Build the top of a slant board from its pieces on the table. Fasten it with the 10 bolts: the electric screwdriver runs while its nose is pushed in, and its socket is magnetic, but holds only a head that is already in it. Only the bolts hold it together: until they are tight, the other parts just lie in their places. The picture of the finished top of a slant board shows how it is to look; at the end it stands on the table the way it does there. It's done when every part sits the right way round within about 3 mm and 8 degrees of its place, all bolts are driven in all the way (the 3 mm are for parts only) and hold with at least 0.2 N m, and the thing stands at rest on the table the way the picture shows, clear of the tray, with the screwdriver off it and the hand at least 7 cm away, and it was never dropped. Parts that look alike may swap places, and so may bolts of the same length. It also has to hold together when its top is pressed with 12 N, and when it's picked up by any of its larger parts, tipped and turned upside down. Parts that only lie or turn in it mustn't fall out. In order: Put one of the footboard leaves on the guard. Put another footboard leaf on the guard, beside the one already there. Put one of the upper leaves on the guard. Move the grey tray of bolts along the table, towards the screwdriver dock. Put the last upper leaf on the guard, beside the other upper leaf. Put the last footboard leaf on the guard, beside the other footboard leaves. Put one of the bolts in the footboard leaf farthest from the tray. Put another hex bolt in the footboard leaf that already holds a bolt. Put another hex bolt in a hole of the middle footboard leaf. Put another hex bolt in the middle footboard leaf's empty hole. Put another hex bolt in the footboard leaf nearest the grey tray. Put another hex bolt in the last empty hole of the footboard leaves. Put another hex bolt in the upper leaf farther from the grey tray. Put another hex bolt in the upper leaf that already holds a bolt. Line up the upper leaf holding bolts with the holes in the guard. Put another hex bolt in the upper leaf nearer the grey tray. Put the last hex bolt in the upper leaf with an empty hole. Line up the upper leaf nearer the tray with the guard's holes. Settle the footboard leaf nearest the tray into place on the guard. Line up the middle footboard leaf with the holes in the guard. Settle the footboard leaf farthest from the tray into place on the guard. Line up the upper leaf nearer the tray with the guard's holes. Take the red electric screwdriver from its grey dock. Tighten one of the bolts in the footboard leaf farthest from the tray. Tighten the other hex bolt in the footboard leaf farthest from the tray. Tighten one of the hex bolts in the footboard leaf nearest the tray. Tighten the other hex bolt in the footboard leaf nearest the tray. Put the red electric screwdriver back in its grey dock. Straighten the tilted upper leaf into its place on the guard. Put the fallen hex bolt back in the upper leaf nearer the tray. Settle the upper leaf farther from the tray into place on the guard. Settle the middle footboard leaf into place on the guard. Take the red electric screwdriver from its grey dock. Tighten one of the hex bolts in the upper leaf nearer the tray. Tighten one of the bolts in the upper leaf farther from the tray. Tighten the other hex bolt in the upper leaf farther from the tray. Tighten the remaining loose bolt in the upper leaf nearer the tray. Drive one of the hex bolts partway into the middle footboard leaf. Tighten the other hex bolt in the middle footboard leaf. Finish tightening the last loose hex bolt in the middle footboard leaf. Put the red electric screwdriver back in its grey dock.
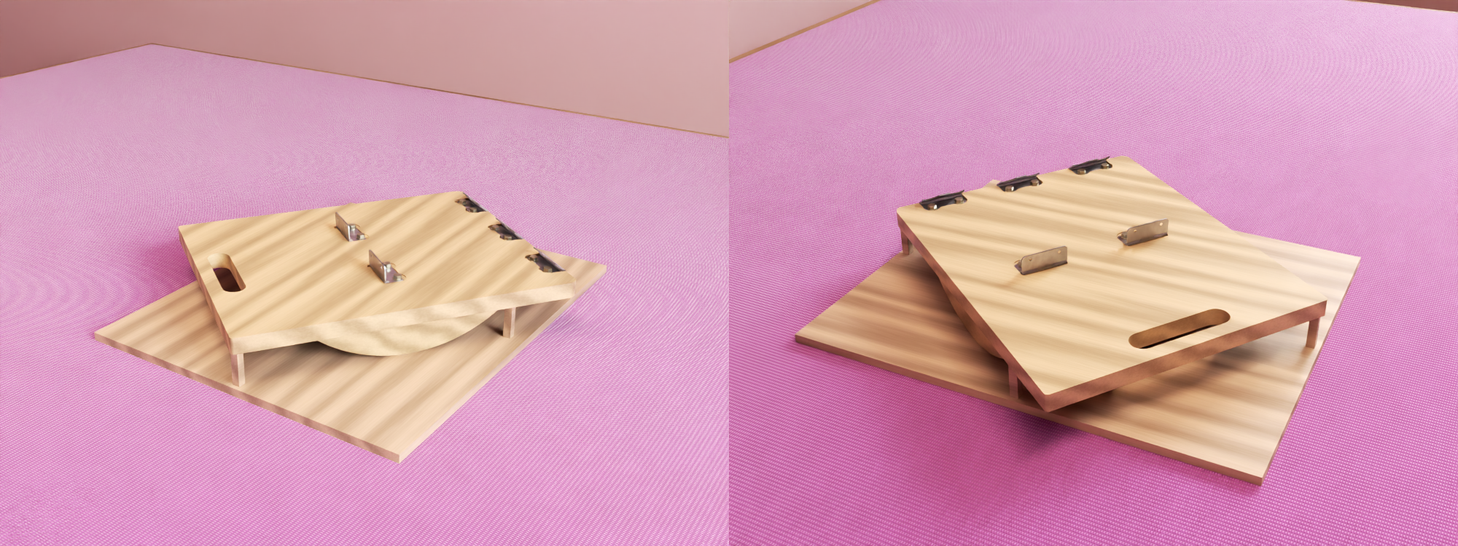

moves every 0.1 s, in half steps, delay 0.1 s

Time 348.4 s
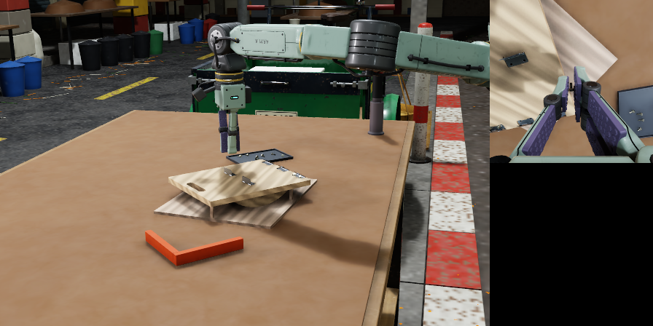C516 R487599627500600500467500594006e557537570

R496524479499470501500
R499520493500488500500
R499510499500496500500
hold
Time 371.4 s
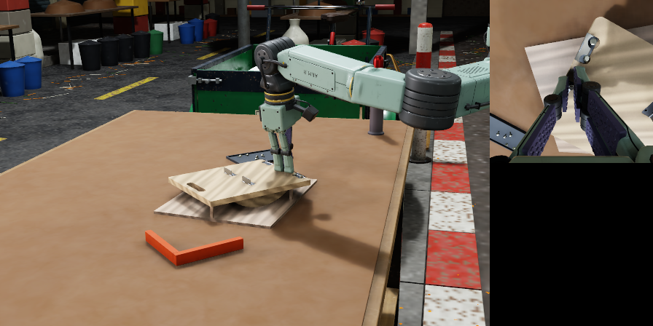C516 R518605610509599513447516417006e576556538

hold
hold
hold
R499502499
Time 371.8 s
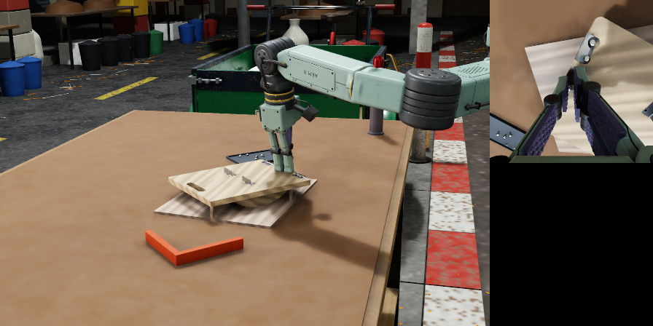C516 R518605610509599513447516417006e576556538

hold
R499498499
R499496499
R499494499
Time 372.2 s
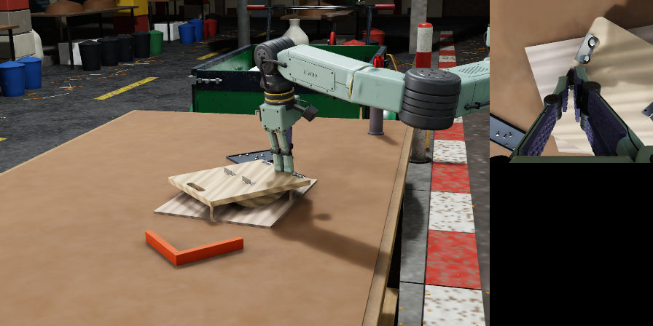C516 R518605610509599513447516417006e576556538

R503496500
R506496503
R506500503
R501504501
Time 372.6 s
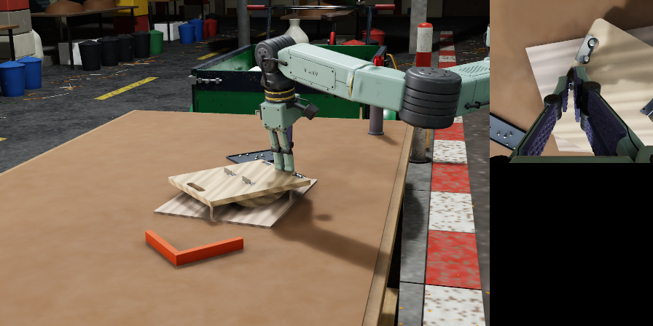C516 R518604610508599513447515417006e576556538

R500506503
R500504503
R500502503
R499502501
